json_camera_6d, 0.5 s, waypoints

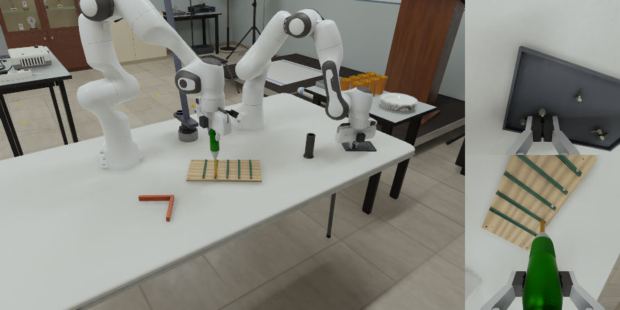R -72 -78 1311, 0 88 48, 55 40 -73, 36. L 582 -45 1644, 0 87 49, 95 -14 26, 2. Camera 786, 0 -87 -49
{"right": {"position": [-0.072, -0.078, 1.311], "rotation": [0.835, -0.267, 0.482, 0.551, 0.398, -0.733], "gripper": 0.036}, "left": {"position": [0.582, -0.045, 1.644], "rotation": [-0.302, -0.468, 0.830, 0.953, -0.145, 0.265], "gripper": 0.002}}

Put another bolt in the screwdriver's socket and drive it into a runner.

{"right": {"position": [-0.072, -0.075, 1.313], "rotation": [0.835, -0.265, 0.483, 0.551, 0.405, -0.730], "gripper": 0.000}, "left": {"position": [0.582, -0.045, 1.643], "rotation": [-0.302, -0.469, 0.830, 0.953, -0.145, 0.265], "gripper": 0.004}}
